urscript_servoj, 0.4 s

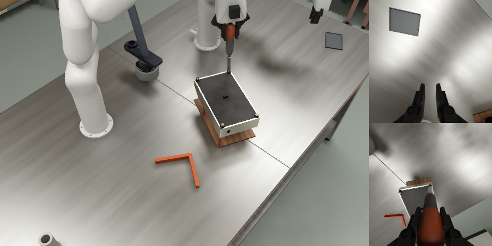R joints 45 9 23 97 -11 73 109, 300 141 290, 12 -3 -99, 61 79 6, 34. L joints -115 60 106 122 -56 86 49, 430 559 200, 0 0 -100, 61 -79 0, 20. Camera 857 -725 1065, -41 46 -79, 74 67 0
servoj([0.7842, 0.1572, 0.4005, 1.6945, -0.1951, 1.2817, 1.8952]) # right
rq_move(159) # right
servoj([-2.0006, 1.0387, 1.8462, 2.1355, -0.9846, 1.4954, 0.8475]) # left
rq_move(197) # left

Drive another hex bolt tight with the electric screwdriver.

servoj([0.7176, 0.2026, 0.3760, 1.6507, -0.0747, 1.3004, 1.7703]) # right
rq_move(255) # right
